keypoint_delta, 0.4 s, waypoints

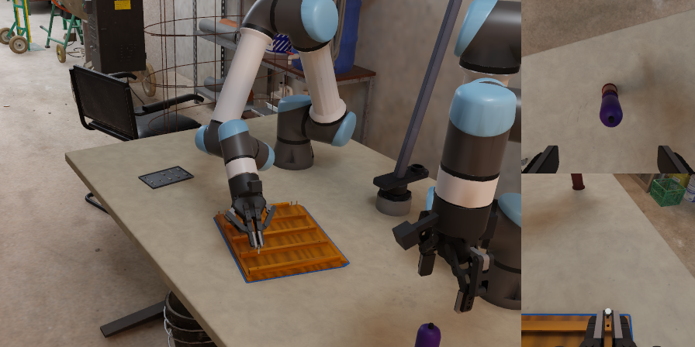R 16 694 1123, 24 68 -70, -95 0 -32, 6. L 288 491 678, 0 100 0, -32 0 95, 85. Camera 1547, 2 43 90, 100 -4 0

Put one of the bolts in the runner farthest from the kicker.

R501507499494500499505500503 L500500500500500500500500500
